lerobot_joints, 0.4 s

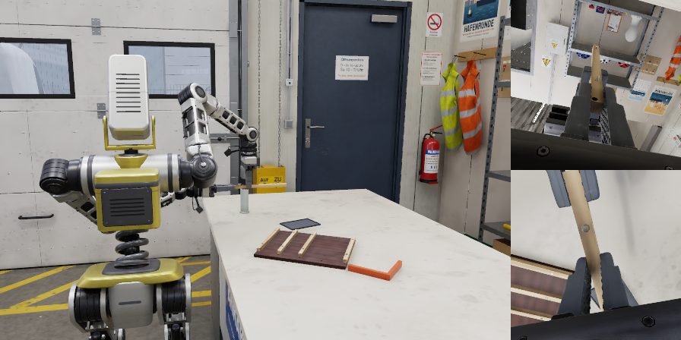R joints 146 -7 129 110 36 57 -156, 341 -425 948, 0 0 -100, 100 0 0, 12. L joints 42 -18 -63 76 -102 26 136, 341 -353 938, 0 -100 1, 100 0 0, 12. Torso joints 307. Base. Camera -1282 -145 1301, 97 -18 -17, -19 -98 0
{"right_j1.pos": 146.1, "right_j2.pos": -6.9, "right_j3.pos": 129.2, "right_j4.pos": 110.5, "right_j5.pos": 36.2, "right_j6.pos": 57.0, "right_j7.pos": -155.7, "right_grip.pos": 11, "left_j1.pos": 41.6, "left_j2.pos": -17.8, "left_j3.pos": -62.6, "left_j4.pos": 76.3, "left_j5.pos": -101.5, "left_j6.pos": 26.4, "left_j7.pos": 135.5, "left_grip.pos": 11, "t1.pos": 306.7, "forward.pos": 0.0, "left.pos": 0.0, "turn_left.pos": 0.0}

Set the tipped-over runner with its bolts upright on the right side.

{"right_j1.pos": 146.1, "right_j2.pos": -6.9, "right_j3.pos": 129.2, "right_j4.pos": 110.4, "right_j5.pos": 36.2, "right_j6.pos": 56.9, "right_j7.pos": -155.7, "right_grip.pos": 0, "left_j1.pos": 41.5, "left_j2.pos": -17.8, "left_j3.pos": -62.7, "left_j4.pos": 76.4, "left_j5.pos": -101.9, "left_j6.pos": 26.3, "left_j7.pos": 135.8, "left_grip.pos": 36, "t1.pos": 306.7, "forward.pos": 0.0, "left.pos": 0.0, "turn_left.pos": 0.0}
